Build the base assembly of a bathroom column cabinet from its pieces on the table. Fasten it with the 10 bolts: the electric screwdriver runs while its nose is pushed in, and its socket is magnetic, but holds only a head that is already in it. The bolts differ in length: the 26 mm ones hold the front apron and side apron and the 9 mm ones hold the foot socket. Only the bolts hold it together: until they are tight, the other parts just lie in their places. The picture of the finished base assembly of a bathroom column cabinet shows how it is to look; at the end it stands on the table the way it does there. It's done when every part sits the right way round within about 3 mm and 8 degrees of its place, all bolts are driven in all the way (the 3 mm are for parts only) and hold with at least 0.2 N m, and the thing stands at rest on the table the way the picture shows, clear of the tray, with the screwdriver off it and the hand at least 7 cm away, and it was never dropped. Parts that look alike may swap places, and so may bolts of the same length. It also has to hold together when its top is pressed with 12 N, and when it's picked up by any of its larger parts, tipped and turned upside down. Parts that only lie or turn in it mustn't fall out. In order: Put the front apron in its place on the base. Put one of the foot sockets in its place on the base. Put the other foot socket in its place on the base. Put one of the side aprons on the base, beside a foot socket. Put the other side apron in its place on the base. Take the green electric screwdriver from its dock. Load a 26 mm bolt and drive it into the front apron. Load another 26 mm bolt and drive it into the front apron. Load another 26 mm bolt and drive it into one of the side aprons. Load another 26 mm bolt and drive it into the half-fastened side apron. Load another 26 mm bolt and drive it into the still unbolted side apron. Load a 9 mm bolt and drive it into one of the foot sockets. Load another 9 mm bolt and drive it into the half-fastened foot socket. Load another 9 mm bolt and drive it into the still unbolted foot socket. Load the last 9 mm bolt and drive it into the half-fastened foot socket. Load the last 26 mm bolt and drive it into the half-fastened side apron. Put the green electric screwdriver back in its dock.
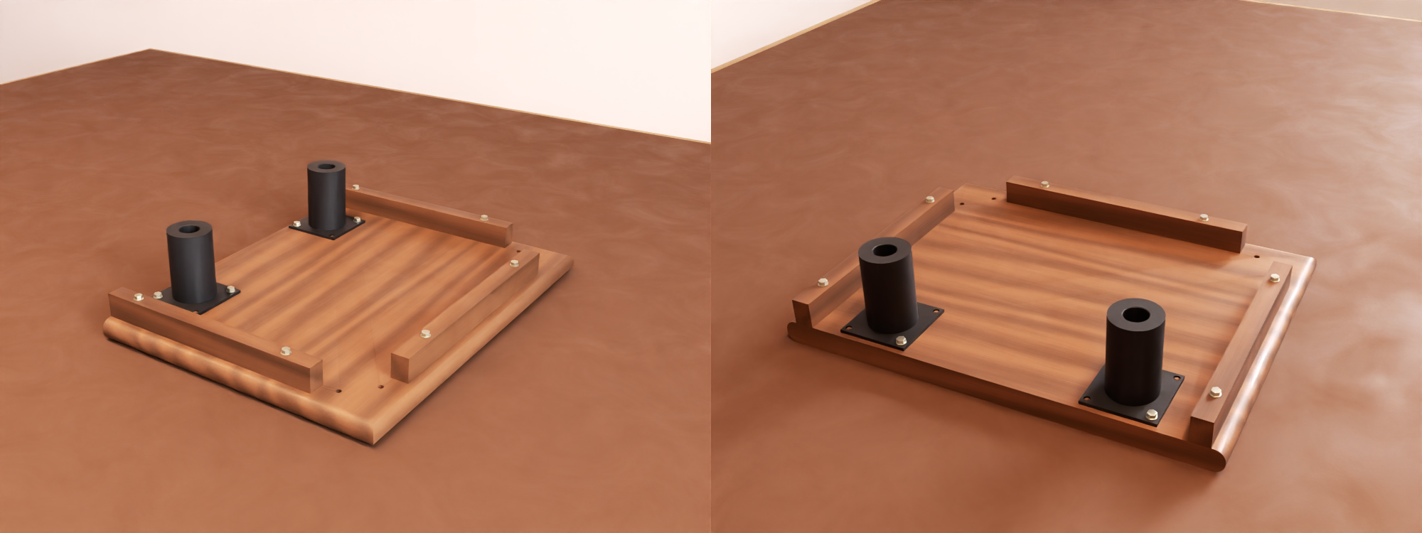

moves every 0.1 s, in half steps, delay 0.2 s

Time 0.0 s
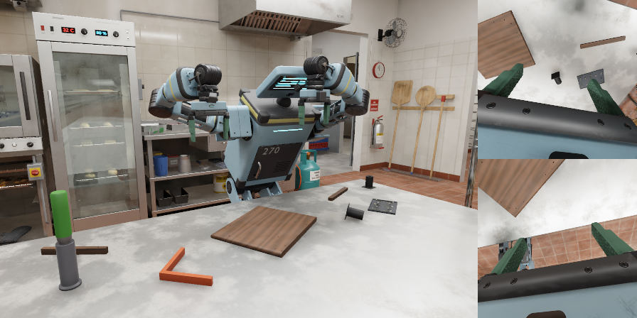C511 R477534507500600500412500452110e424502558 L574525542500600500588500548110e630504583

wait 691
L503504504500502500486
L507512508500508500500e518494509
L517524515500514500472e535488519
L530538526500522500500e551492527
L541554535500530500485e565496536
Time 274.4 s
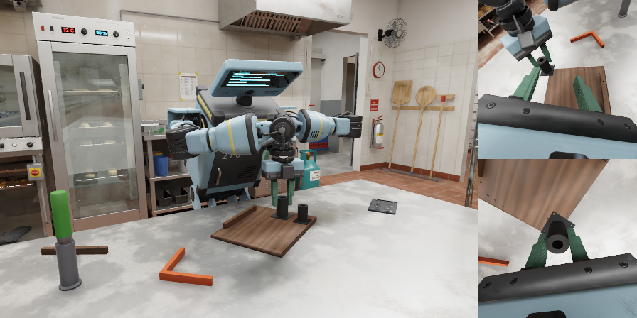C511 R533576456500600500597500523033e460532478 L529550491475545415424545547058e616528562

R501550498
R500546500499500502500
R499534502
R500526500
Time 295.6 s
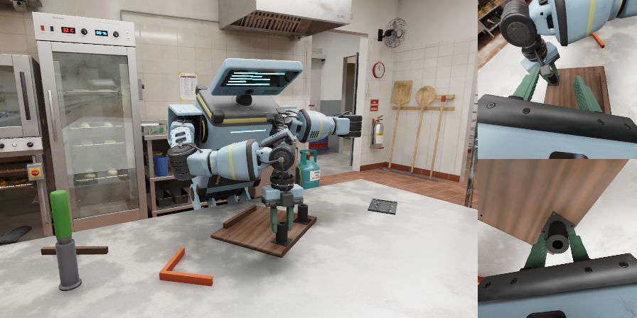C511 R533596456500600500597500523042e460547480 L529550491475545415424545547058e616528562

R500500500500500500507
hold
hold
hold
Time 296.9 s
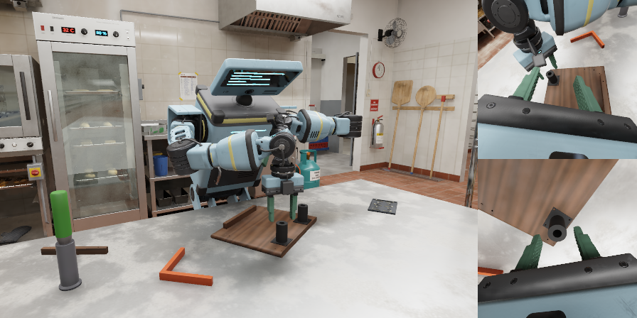C511 R533585456500600500597500523054e460543479 L529550491475545415424545547058e616528562

R500490500
hold
hold
R500500500
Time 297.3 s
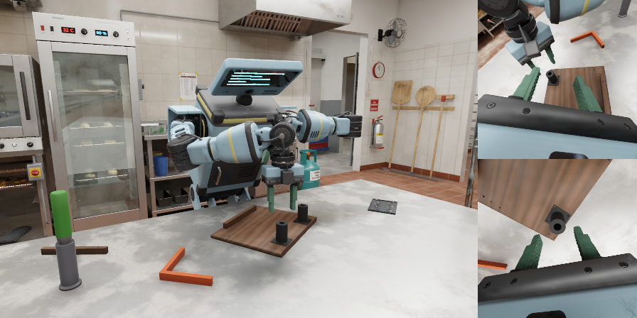C511 R533579456500600500597500523054e461540479 L529550491475545415424545547058e616528562

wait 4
B500498500
B499494500
B497488500
R498500499 B496482500
B495476500
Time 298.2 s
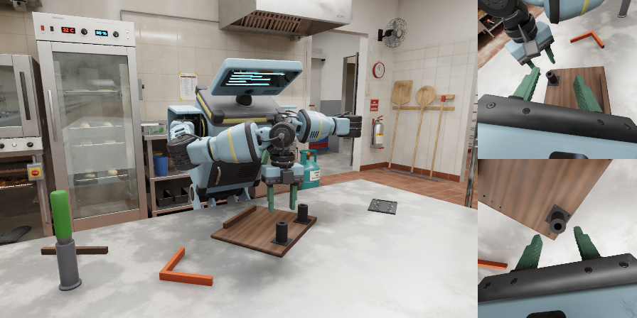C511 R532579456500600500597500523054e460540479 L528550491475545415424545547058e615528562

B494472500
B493469500
B493467500
B492466500
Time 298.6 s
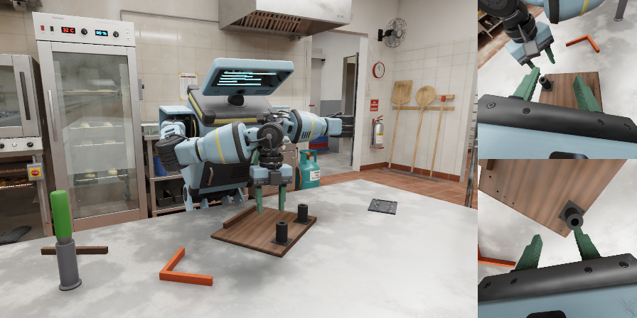C511 R523579453500600500597500523054e450540476 L518550488475545415424545547058e606528559

B492465500
B493465500
B493466500
B493469500
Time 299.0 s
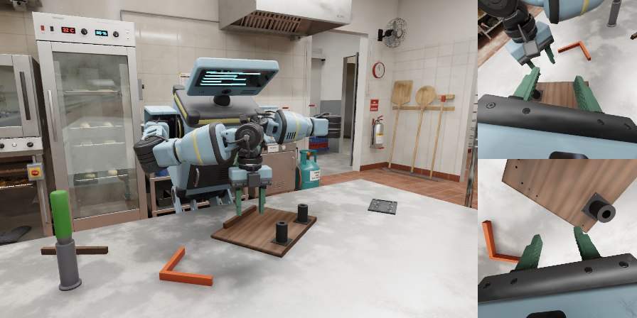C511 R508579449500600500597500523054e436540472 L503550484475545415424545547058e591528555

B494473500
B495477500
B496481500
B497486500
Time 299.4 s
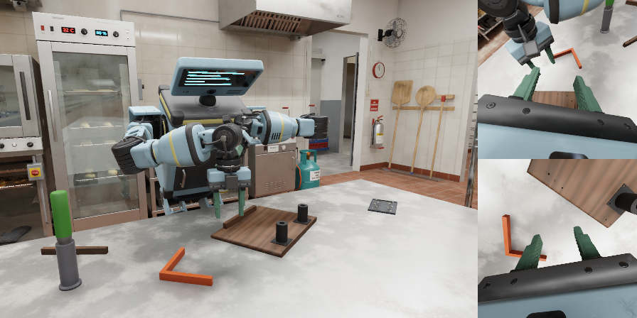C511 R494579445500600500597500523054e422540468 L490550480475546415424545547058e577528551

B498492500
hold
hold
hold
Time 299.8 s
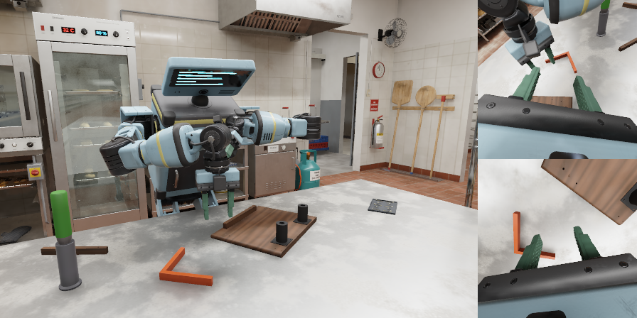C511 R488579443500600500597500523054e416540466 L483550478475546415424545547058e571528549

hold
hold
hold
hold
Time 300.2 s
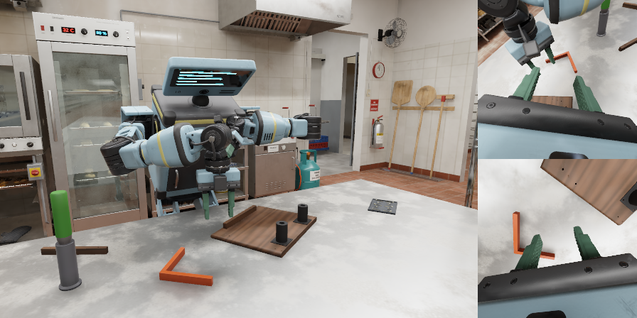C511 R488579443500600500597500523054e416540466 L484550479475545415424545547058e571528549

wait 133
R500500500500500500497
R493500501500504500507
R479500501500510500500
R462502501500518500497
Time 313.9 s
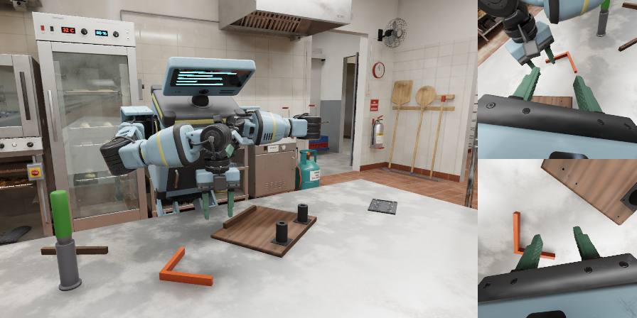C511 R488579443500600500597500523051e416540466 L484550478475545415424545547058e571528549

R442500501500526500495
R426502502500534500500e423500494
R414504507500542500497
R405504507502546501500
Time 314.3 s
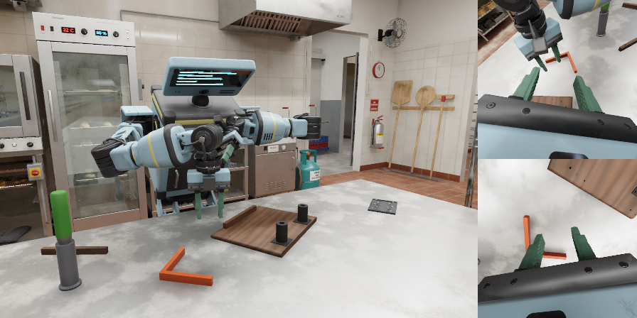C511 R480579444500600500599500511046e408541465 L484550478475545415424545547058e571528549

R402502505502548501497
R403502504502548501500
R404502504500546500500
R404502504500546500500
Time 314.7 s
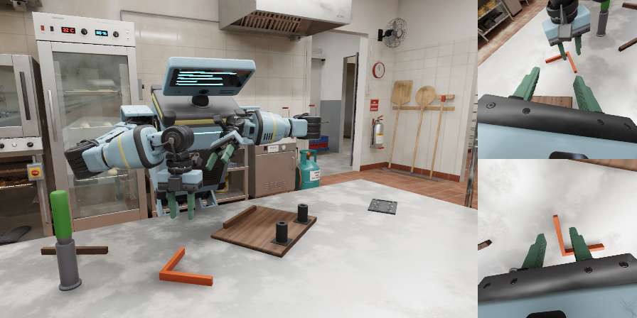C511 R460580445500600500597500477040e388543466 L484550478475545415424545547058e571528549

R402504505502546501500
R402506505502546501500e411488537
R402502505500546500503
R404500504500546500500
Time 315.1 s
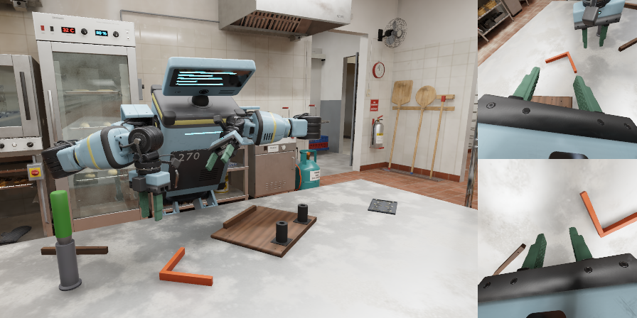C511 R439581446500600500583500444040e368543471 L484550479475545415424545547058e571528549

R404502504502546501494
R406502505502546501500
R404504509502546501500
R405502507500546500500
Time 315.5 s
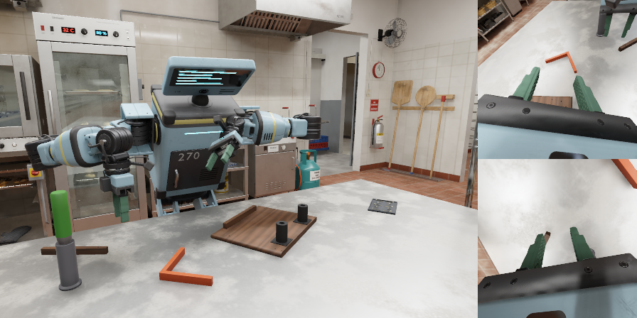C511 R417581447500600500559500419038e349539481 L484550479475545415424545547058e571528549

R404502504500546500500
R407506504500544500500
R414510503500540500503
R430514502502532501500
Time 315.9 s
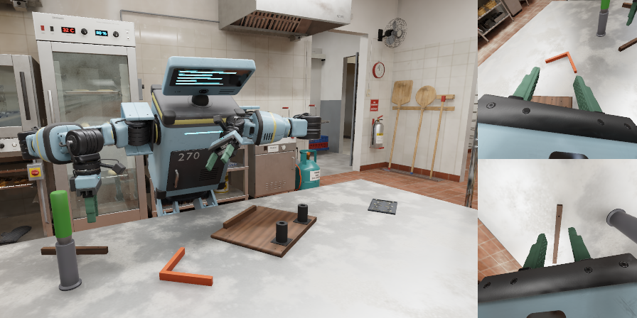C511 R397582448500600500527500404037e335533494 L484550479475545415424545547058e571528549

R450518502502524501500
R470520501500514500496
R488518501
R497512501
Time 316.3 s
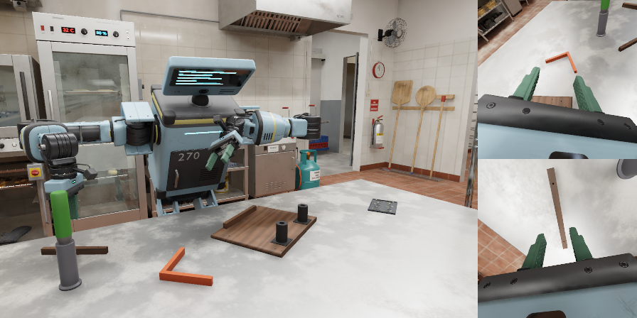C511 R381585449500600501502501400040e328527504 L484550479475545415424545547058e571528549

R500506500499500502500
hold
hold
hold
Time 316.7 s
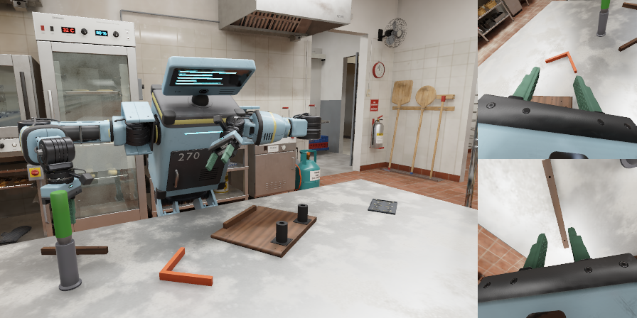C511 R379588449500600500499500400036e327527505 L484550478475545415424545547058e571528549

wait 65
R500504500
R502514496
R503526495
R501534494
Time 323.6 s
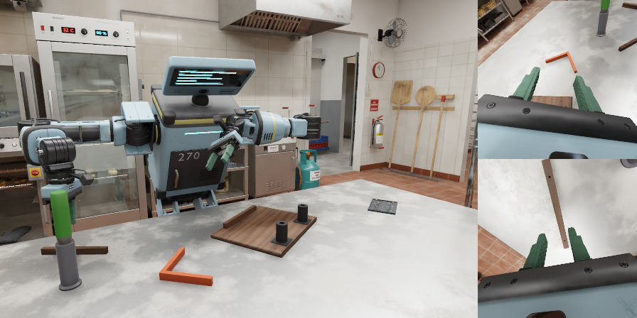C511 R380588449500600500500500400036e327527505 L484550479475545415424545547058e571528549

R501538494500498500500
R503540495
R502540496
R501536498
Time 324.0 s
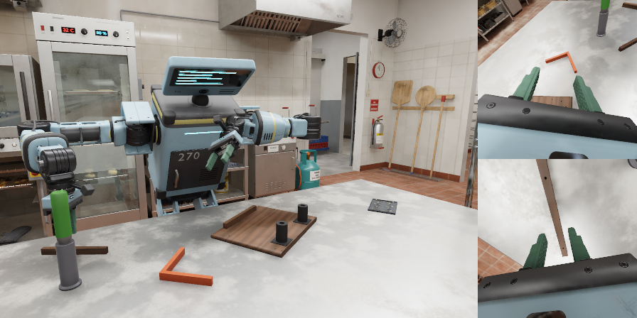C511 R380596447500600500501500400036e328528504 L484550479475545415424545547058e571528549

R499532502
R497528501
R498520499
R500514500
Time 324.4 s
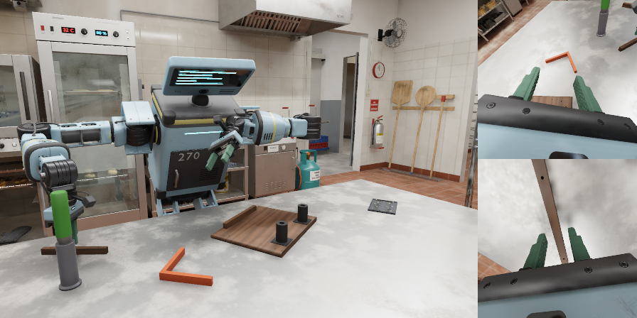C511 R380604447500600500500500400036e329530502 L484550478475545415424545547058e571528549

R502508501
hold
hold
R500500500500500500464
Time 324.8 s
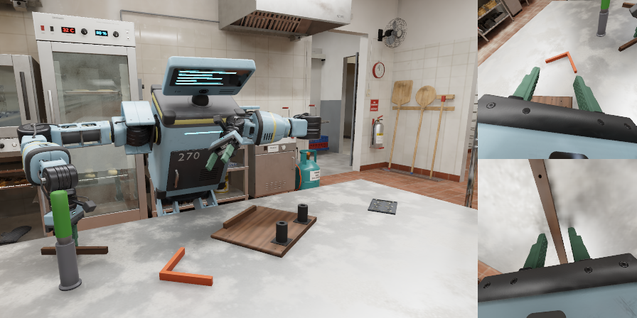C511 R380606447500600500500500400036e329531502 L484550478475545415424545547058e571528549

hold
hold
hold
hold
hold
